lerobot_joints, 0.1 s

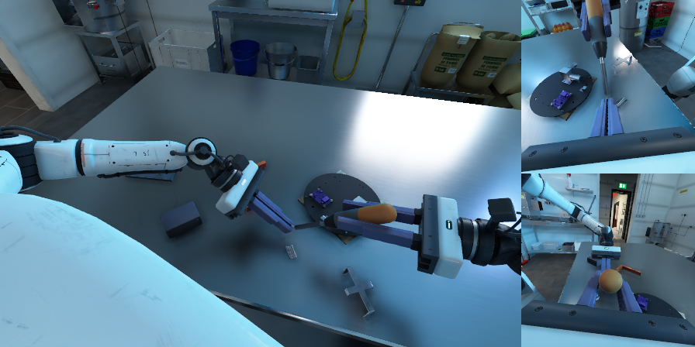R joints 59 39 -79 90 -36 46 96, 439 42 924, -12 96 -26, 99 11 -6, 34. L joints 35 64 -61 104 -66 44 -71, 420 152 810, 14 -78 -61, -98 -18 0, 3. Torso joints 350. Base. Head 33 48. Camera 137 43 1318, 57 37 -74, 54 -84 0
{"right_j1.pos": 59.2, "right_j2.pos": 39.1, "right_j3.pos": -79.4, "right_j4.pos": 90.2, "right_j5.pos": -36.3, "right_j6.pos": 45.6, "right_j7.pos": 95.9, "right_grip.pos": 27, "left_j1.pos": 35.1, "left_j2.pos": 64.2, "left_j3.pos": -60.7, "left_j4.pos": 104.0, "left_j5.pos": -65.9, "left_j6.pos": 43.8, "left_j7.pos": -70.7, "left_grip.pos": 2, "t1.pos": 349.6, "forward.pos": 0.0, "left.pos": 0.0, "turn_left.pos": 0.0, "pan.pos": 32.7, "tilt.pos": 47.5}

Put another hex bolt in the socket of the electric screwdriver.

{"right_j1.pos": 59.8, "right_j2.pos": 39.8, "right_j3.pos": -79.1, "right_j4.pos": 90.8, "right_j5.pos": -35.9, "right_j6.pos": 46.1, "right_j7.pos": 96.4, "right_grip.pos": 0, "left_j1.pos": 35.1, "left_j2.pos": 64.3, "left_j3.pos": -60.7, "left_j4.pos": 104.0, "left_j5.pos": -66.0, "left_j6.pos": 43.7, "left_j7.pos": -70.7, "left_grip.pos": 4, "t1.pos": 349.7, "forward.pos": 0.0, "left.pos": 0.0, "turn_left.pos": 0.0, "pan.pos": 32.6, "tilt.pos": 47.5}
